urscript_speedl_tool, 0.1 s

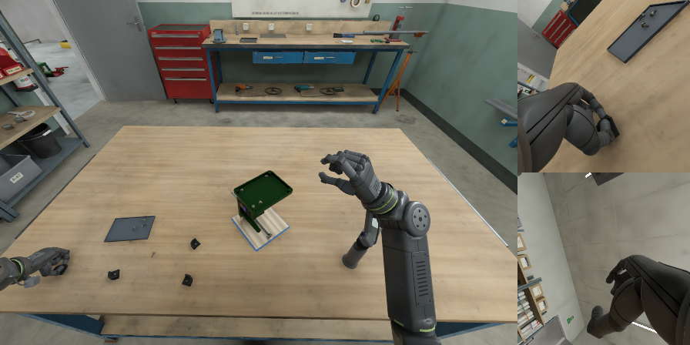R 117 264 291, -84 1 54, -19 -94 -28, 25, tips 13 13 91, 13 66 91, 5 37 62, -9 33 56, -18 33 50. L -619 664 258, 0 100 1, 6 1 -100, 0, tips 15 -32 89, 16 -47 91, 6 -38 53, -8 -36 47, -18 -35 43. Base. Camera 669, 0 69 72, 100 0 0

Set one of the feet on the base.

speedl(in_tool([0.069, 0.056, 0.101, -0.21, 0.49, 0.02]), a=5) # right
rq_move(174) # right
set_thumb([0.000, 0.000, 0.000]) # right
set_index([0.000, 0.000, 0.000]) # right
set_middle([0.000, 0.000, 0.000]) # right
set_ring([0.000, 0.000, 0.000]) # right
set_little([0.000, 0.000, 0.000]) # right
speedl(in_tool([0.104, 0.005, -0.115, 0.08, 0.25, -0.10]), a=5) # left
rq_move(255) # left
set_thumb([0.000, 0.000, 0.000]) # left
set_index([0.004, 0.012, -0.006]) # left
set_middle([0.000, 0.000, 0.000]) # left
set_ring([0.000, 0.000, 0.000]) # left
set_little([0.000, 0.000, 0.000]) # left
set_base([0.000, 0.000, 0.00])
